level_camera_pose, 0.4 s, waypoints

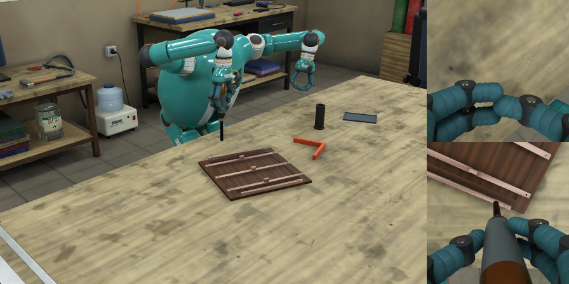R 25 584 1627, -2 100 -2, -66 -3 -75, 20, tips 0 -19 145, 12 17 146, -12 20 146. L 394 692 2119, -18 97 -15, -98 -18 -4, 0, tips 0 5 129, 12 -4 130, -12 -4 131. Base. Camera 813, 0 41 91, 100 1 0
R506646657498600498434497425020t500500500i500500500m500500500 L599673780482597485402482496000t500500500i500500500m500500500 B500500500

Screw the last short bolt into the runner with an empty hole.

R495654644497600496434495425005t500517493i500488495m500484494 L600673784496600497400496495000t500499500m500501499
